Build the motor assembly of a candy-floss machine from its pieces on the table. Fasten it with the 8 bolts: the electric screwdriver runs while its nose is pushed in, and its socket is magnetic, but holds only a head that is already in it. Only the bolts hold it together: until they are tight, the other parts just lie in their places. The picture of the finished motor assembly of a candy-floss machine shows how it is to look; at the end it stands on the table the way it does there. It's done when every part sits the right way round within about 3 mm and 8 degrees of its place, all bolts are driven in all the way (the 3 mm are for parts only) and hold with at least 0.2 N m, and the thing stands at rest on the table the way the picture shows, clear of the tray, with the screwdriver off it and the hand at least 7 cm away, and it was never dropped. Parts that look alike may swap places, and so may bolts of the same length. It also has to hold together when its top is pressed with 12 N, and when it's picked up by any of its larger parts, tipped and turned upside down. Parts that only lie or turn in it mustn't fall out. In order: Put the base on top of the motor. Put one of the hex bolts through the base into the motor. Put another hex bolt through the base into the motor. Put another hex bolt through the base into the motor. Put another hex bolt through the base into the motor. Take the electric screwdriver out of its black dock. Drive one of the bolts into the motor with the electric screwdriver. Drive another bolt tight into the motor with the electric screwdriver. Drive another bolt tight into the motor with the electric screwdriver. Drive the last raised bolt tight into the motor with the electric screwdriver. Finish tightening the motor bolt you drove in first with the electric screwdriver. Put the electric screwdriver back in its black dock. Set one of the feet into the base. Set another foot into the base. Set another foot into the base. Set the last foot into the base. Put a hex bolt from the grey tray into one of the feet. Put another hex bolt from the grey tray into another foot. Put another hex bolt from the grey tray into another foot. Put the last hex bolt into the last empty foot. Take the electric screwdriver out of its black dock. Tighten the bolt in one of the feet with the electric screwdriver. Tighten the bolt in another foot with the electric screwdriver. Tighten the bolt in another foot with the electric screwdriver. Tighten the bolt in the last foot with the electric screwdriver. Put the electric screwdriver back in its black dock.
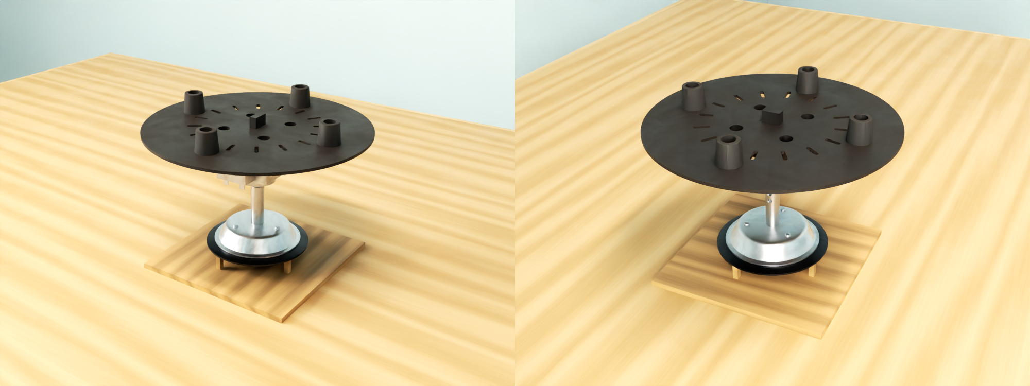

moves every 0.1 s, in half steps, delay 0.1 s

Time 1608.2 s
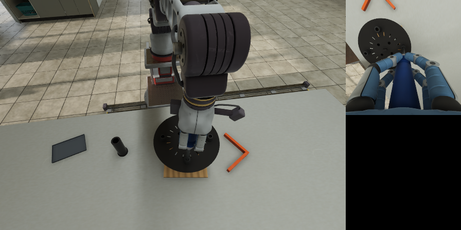C552 R506591302496600500493500400003t518491646i518510646m482510645r482491645e495541394

R502500501501464498500i508475486m508476486r508524486
R501500503500464500500i508475486m508476486r508524486
R499500502500464500500i508475486m508476486r508524486
R497500501500470500500i508475486m508476486r508524486
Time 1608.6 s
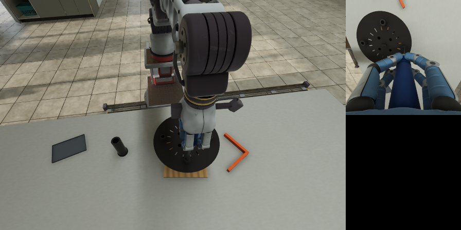C552 R507591302496600500520500402003t518491646i518510646m482510645r482491645e495539395

R498500499i508475486m508476486r508524486
R500500500500496500500i508475486m508476486r508524486
Ri508475486m508476486r508524486
Ri508475486m508476486r508524486
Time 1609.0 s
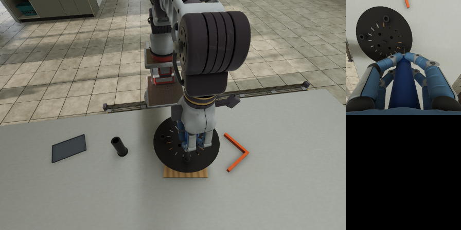C552 R506591302496600499527501404003t518491646i518510646m482510645r482491645e495539396

Ri508475486m508476486r508524486
R500498500i508475486m508476486r508524486
Ri508475486m508476486r508524486
Ri508475486m508476486r508524486
Ri508475486m508475486r508524486
Ri508475486m508476486r508524486
Ri508475486m508476486r508524486
Ri508475486m508476486r508524486
R500500500501512498500i508475486m508475486r508524486
R503500499501526498500i508475486m508475486r508524486
R502502501500534500500i508475486m508475486r508524486
